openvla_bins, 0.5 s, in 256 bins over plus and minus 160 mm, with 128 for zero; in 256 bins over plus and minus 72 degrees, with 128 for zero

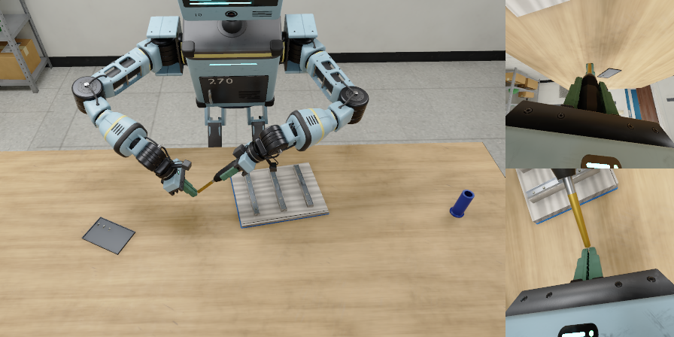R -204 82 1334, 53 57 63, 3 73 -68, 2. L -88 15 1268, -73 48 49, -18 55 -81, 29. Base. Camera 1871, 0 -68 -73

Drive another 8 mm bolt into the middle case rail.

123 133 132 128 140 116 1 127 128 127 81 162 161 1 128 128 128
